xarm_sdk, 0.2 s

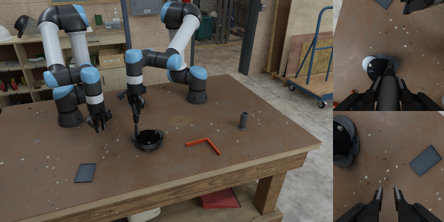R 414 -249 150, 0 1 -100, 54 -84 -1, 24. L 384 -65 195, 6 -5 -100, -93 -37 -4, 34. Camera 1419 -227 825, -81 25 -52, 30 95 -1
right.set_servo_cartesian([413.6, -248.9, 150.1, -179.6, 0.0, 32.8])
right.set_gripper_position(244)
left.set_servo_cartesian([384.1, -64.9, 195.1, -177.8, -4.1, -68.3])
left.set_gripper_position(336)

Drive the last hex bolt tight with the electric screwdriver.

right.set_servo_cartesian([413.7, -248.7, 150.1, -179.6, 0.0, 32.8])
left.set_servo_cartesian([382.9, -63.2, 189.2, -177.4, -3.0, -68.3])
left.set_gripper_position(243)
